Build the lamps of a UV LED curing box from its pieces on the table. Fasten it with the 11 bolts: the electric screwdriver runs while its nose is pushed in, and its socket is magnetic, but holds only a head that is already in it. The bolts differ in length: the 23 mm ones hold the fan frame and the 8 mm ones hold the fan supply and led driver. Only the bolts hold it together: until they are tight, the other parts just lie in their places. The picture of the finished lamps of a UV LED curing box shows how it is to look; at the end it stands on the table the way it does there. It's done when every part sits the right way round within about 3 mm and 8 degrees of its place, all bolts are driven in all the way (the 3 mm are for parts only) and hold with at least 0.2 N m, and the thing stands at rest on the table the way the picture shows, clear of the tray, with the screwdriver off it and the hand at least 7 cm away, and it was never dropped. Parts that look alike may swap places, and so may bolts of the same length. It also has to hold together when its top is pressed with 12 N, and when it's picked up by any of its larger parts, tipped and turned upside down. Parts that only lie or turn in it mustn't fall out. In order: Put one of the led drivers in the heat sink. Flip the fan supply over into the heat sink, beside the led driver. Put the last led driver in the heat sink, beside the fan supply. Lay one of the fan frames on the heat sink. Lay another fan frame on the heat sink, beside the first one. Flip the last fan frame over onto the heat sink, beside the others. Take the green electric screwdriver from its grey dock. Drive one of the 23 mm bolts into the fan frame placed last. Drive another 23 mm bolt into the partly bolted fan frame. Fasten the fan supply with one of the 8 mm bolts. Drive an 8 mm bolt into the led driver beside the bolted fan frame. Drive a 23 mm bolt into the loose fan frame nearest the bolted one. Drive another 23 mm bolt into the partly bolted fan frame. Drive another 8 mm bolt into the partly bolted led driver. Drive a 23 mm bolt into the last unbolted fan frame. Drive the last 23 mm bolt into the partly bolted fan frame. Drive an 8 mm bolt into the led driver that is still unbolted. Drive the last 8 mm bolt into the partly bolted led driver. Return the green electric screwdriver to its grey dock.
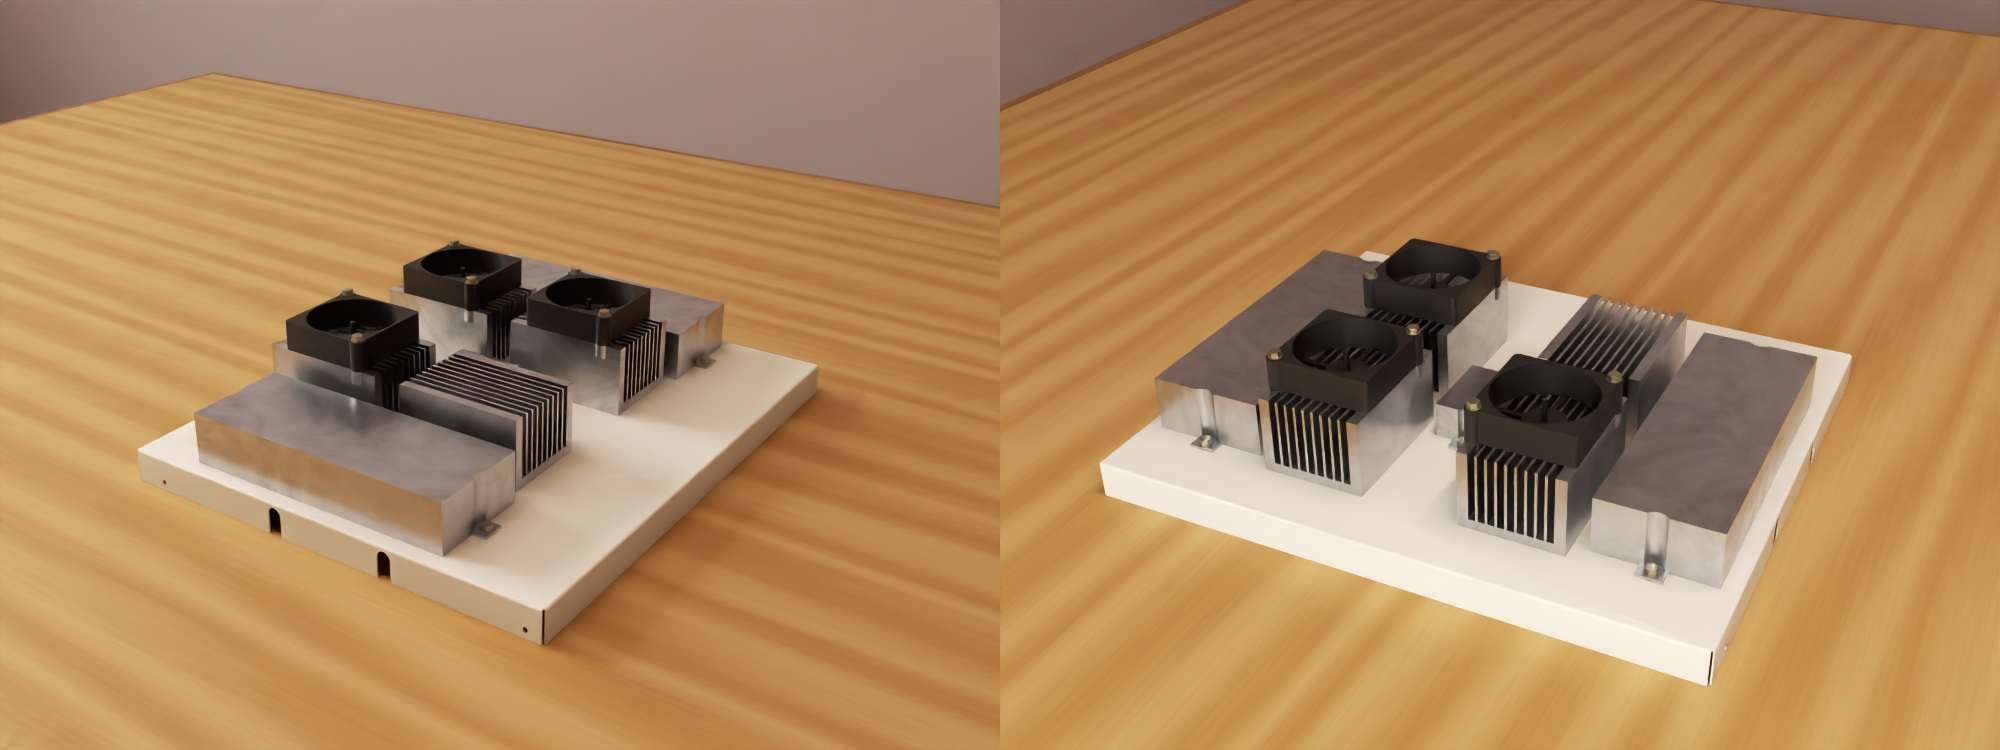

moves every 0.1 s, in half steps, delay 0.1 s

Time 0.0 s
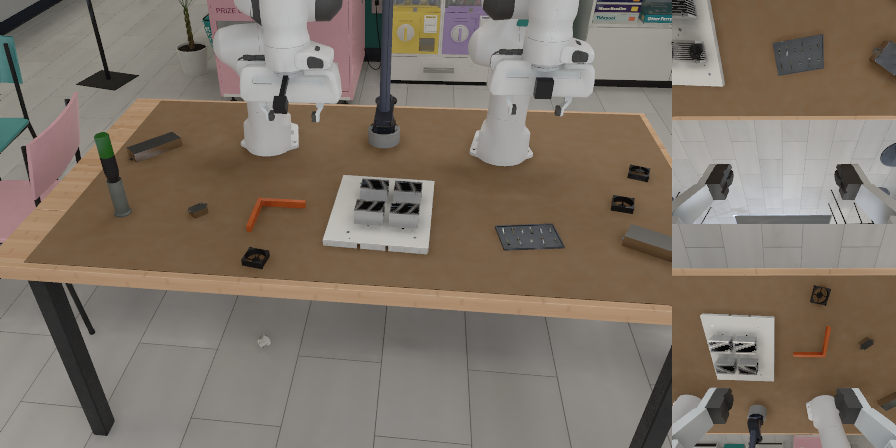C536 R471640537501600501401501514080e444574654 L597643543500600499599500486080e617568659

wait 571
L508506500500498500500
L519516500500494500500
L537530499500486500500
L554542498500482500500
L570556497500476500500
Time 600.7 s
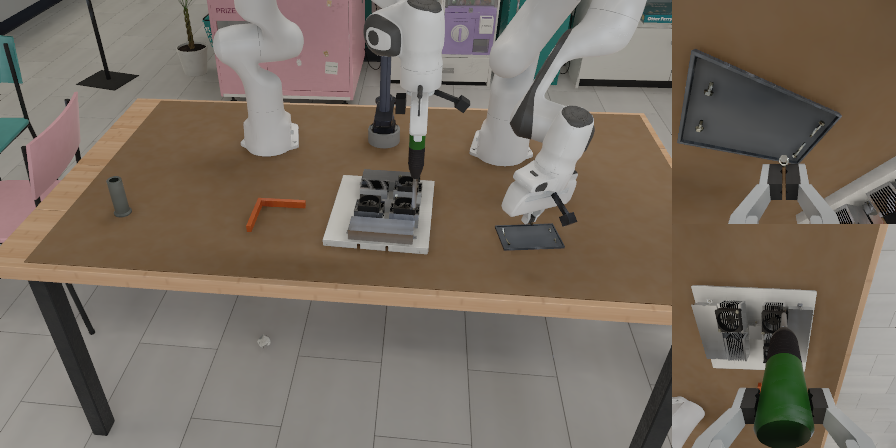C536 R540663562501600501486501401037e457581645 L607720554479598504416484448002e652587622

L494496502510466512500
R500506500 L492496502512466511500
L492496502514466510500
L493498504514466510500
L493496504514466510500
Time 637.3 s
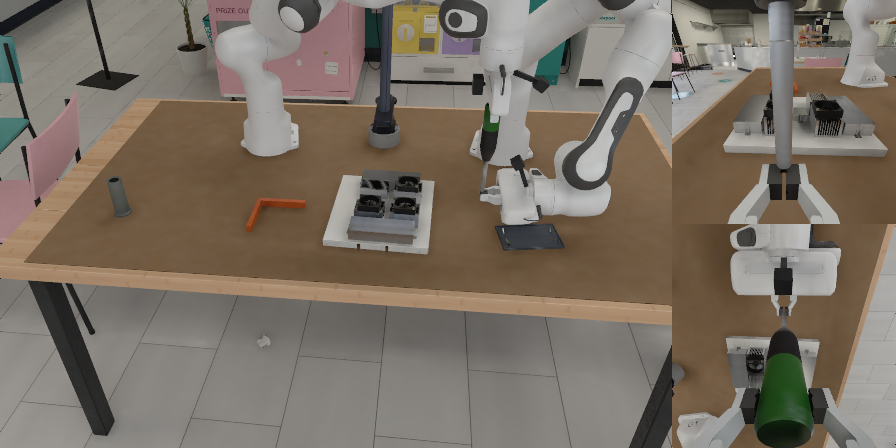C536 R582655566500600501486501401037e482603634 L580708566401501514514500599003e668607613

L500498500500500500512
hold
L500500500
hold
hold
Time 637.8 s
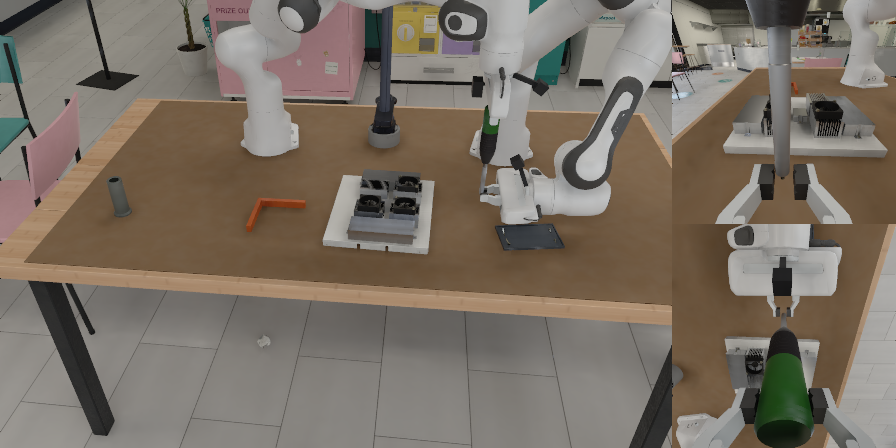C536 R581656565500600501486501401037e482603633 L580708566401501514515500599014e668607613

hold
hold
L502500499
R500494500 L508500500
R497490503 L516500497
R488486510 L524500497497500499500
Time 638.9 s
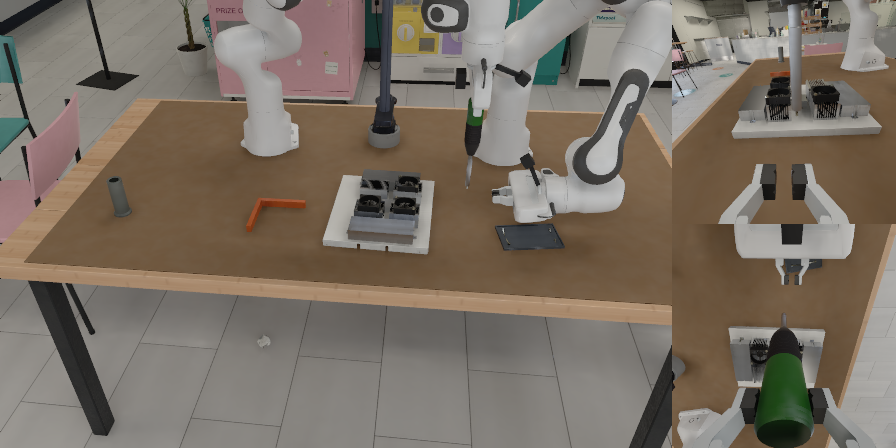C536 R571653573501600500486500401037e473592638 L588709565402510515516509598011e668604616

R417502557 L503508495469506474500
R417500557 L503508497469506474500
R419500556 L503506495471508475500
R419498556 L505508494471508475500
R417500557 L505508494471510473500
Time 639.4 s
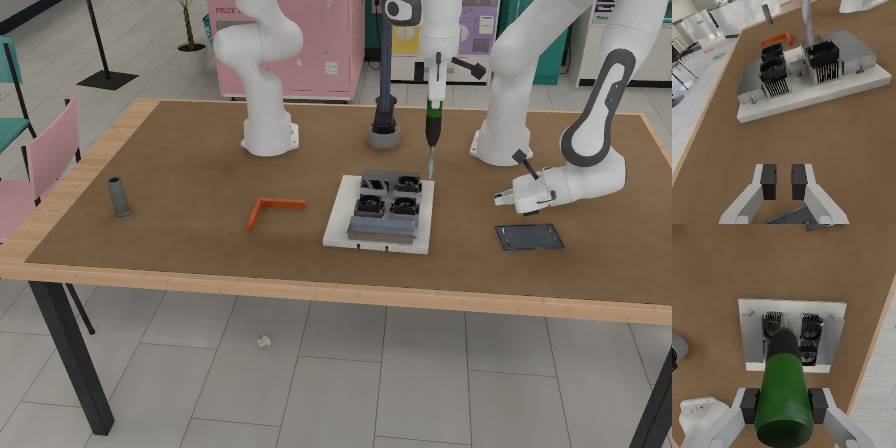C536 R550655587501600500486500401037e458576658 L589711563407535514526531591011e661595619

R415500558 L505506494473512473500
R417502557 L505506494473514473500
R417502555 L505508494473514475500
R419502555 L505506494473514475500
R423504555 L505506494475516474500
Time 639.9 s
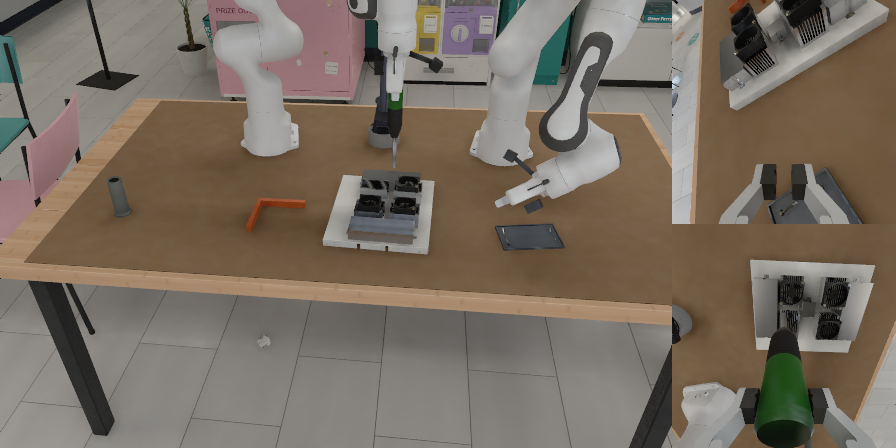C536 R528656602501600500485500401037e450569684 L590713562420558512545545577011e651587621

R424506557 L506506494477518472500
R425512557 L506508492477518472500e468484506
R435522547 L506506492477520474500
R452534536 L506508494479520473500
R472546519 L504508492479522473500
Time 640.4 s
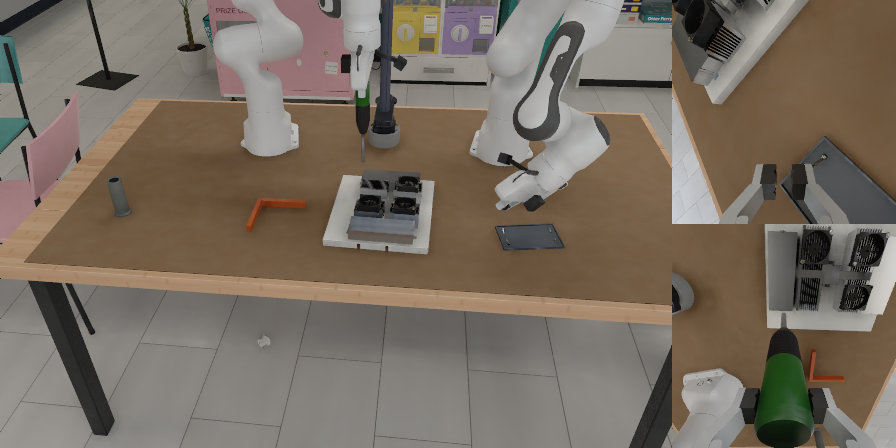C536 R509661616501600500485500401037e442572708 L592714560438578510568546557011e642582622

R488554508 L505508494481522472500
R497552503 L506506494482522474500
R500540500 L505506496483522474500
R502524499 L505506496485524473500
R502512499 L505506496485526471500
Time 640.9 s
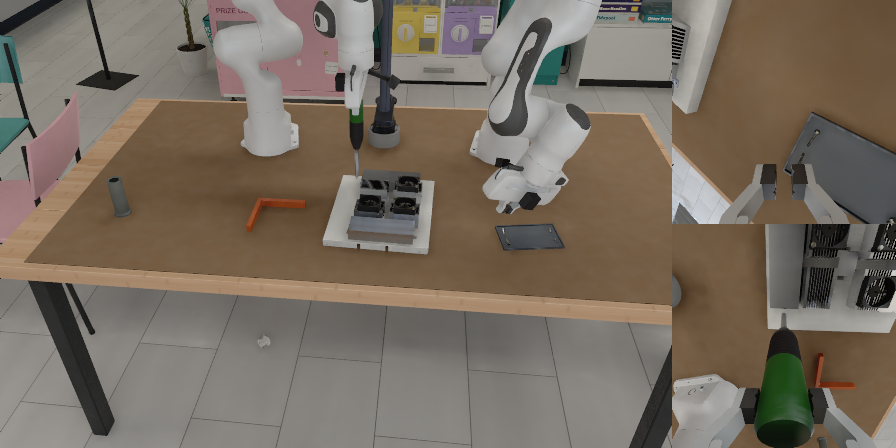C536 R507673617500600500485500401037e443571706 L593716559460591507587535534011e633579623

L508506498485526471500
L507506502487526473500
L507504502491526471500
L507506502492524473500
L505512503492522475500
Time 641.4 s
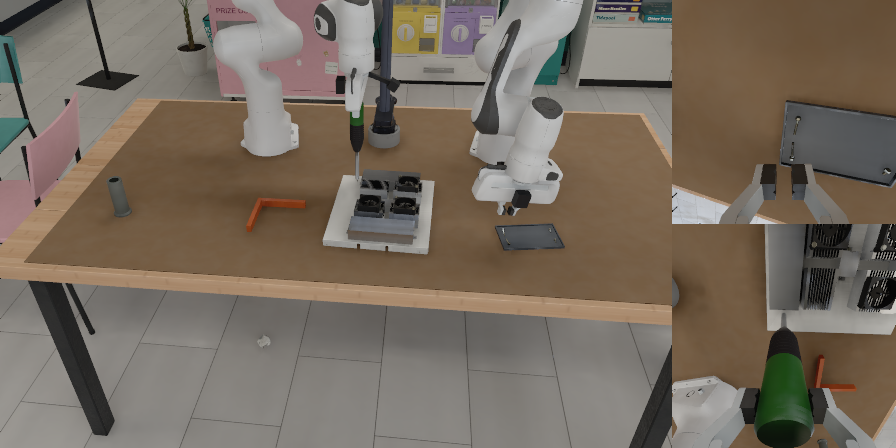C536 R507675617500600500485500401037e443571704 L595717558486599503599514508011e623577623

L505518503493520479500
L503524501495514485500
L503528501498508492500
L501526502499504496500
L500516500
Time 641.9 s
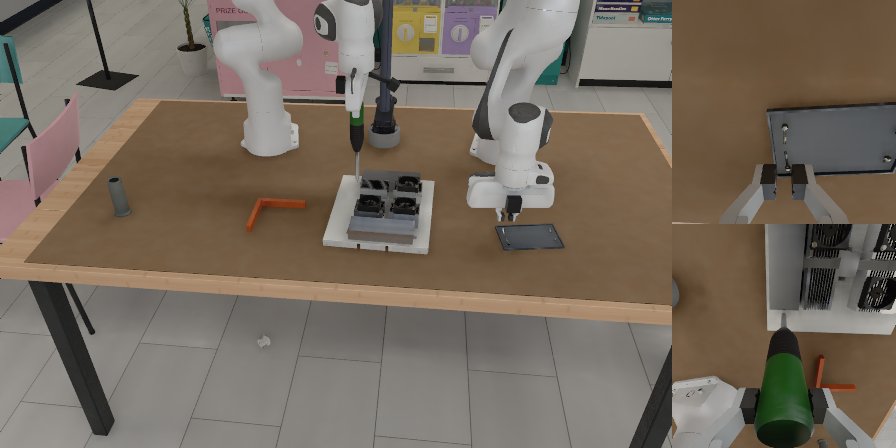C536 R507674617500600500485500401037e443571704 L596723559500600500600500495011e618579619

L500508500
hold
hold
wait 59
L501504502501500504500
R503498501 L501508504500500508500
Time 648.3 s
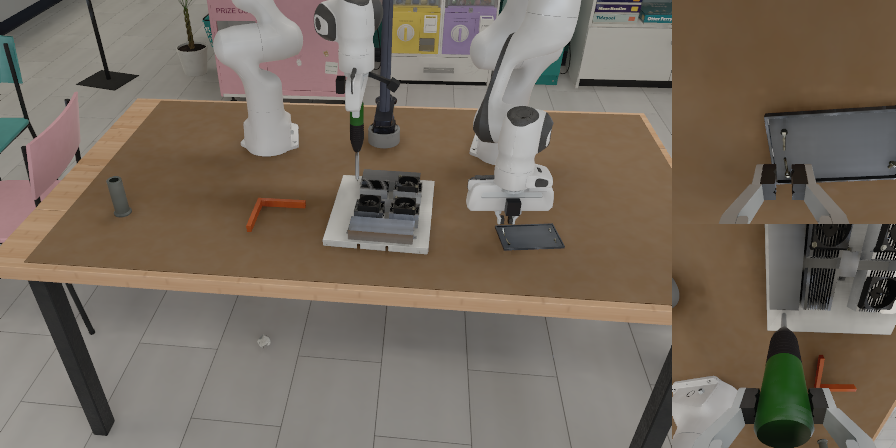C536 R507674617500600500485500401037e443571704 L596724559500600499600500494011e618580617

R506500500 L500514508500500513500
R512500498 L502522512501500516500
R511500496 L502526512503500516500
R510500497 L500524508502500512500
R506498498 L499518503
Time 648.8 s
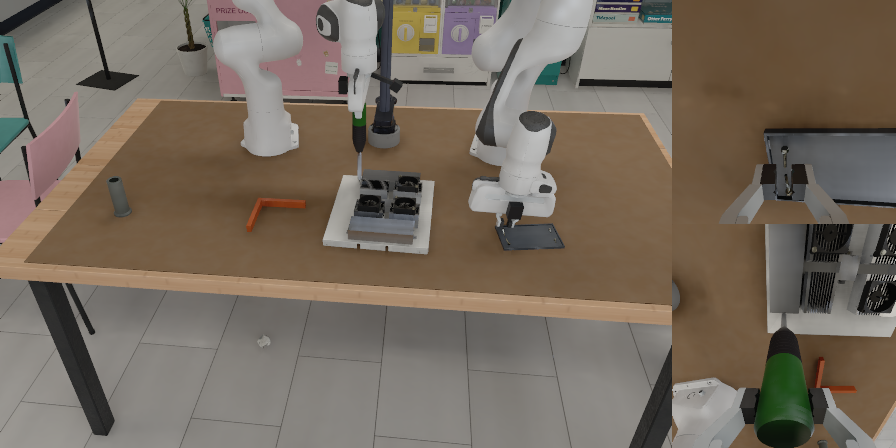C536 R509675617500600500485500401037e444571703 L596729561489599501599511494011e625583613

R504498499 L501512502
L500508500
hold
hold
L502498499
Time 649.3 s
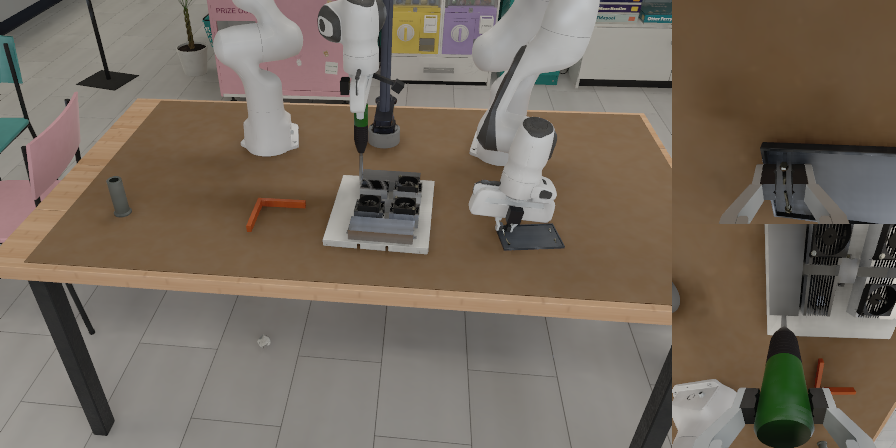C536 R510675617500600500485500401037e444571702 L596732561487599501599513494011e626586610

hold
L504500499
hold
L504500501
hold
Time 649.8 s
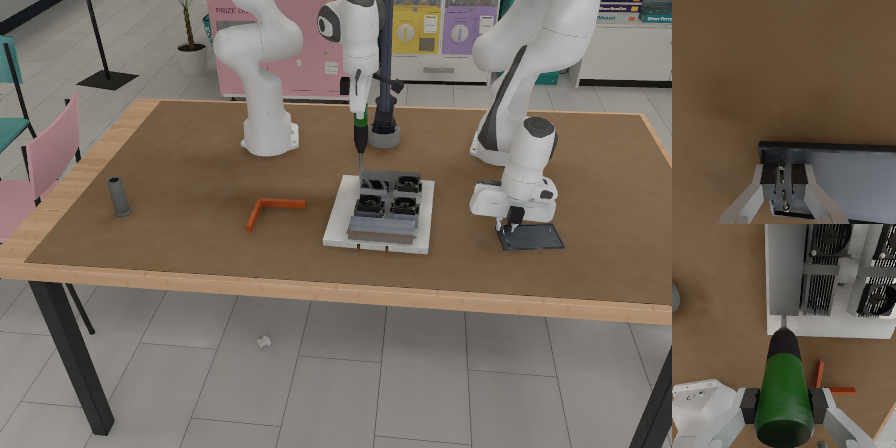C536 R510675617500600500485500401037e444571702 L597732561487599500599513494011e627586610

L502500499
hold
L500500500499500498500
L500502500500500492500
L500502500500500487500
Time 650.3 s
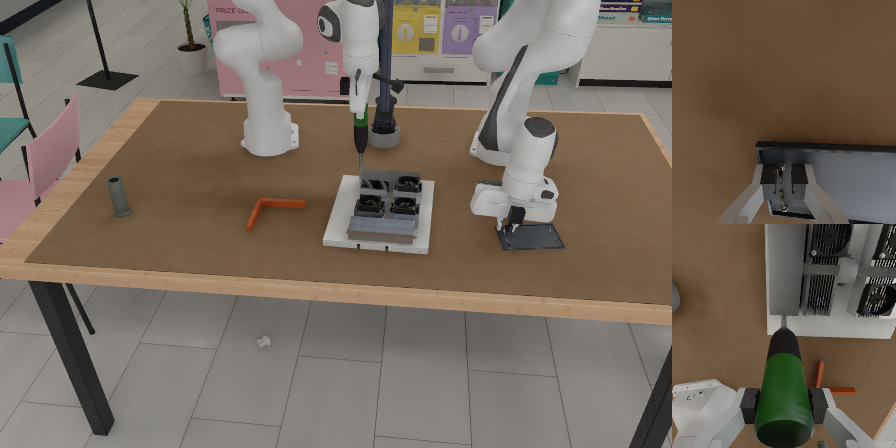C536 R510675617500600500485500401037e444571702 L597732561487599500599513494011e626585610

L500500500500500485500
L502498499498500486500
L502500499498500488500
L499500498500500492500
hold
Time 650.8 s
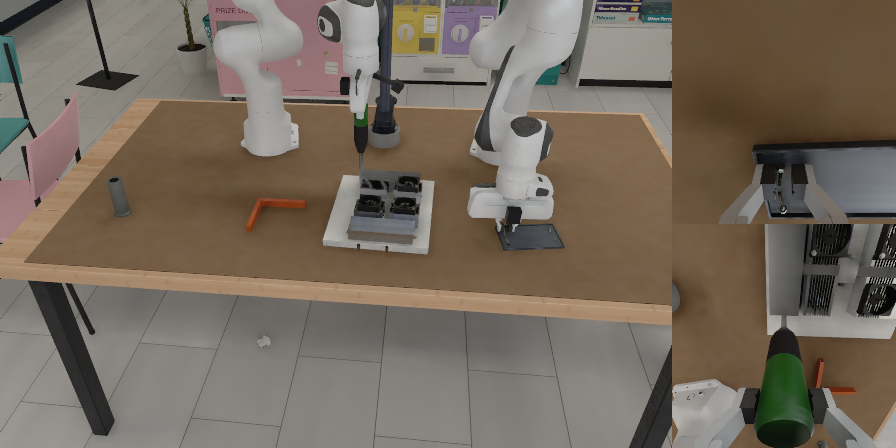C536 R510675617500600500485500401037e444571702 L597732561498600500600502494011e617584611

hold
hold
L500500500500500500496
hold
hold
L500500500500500500497
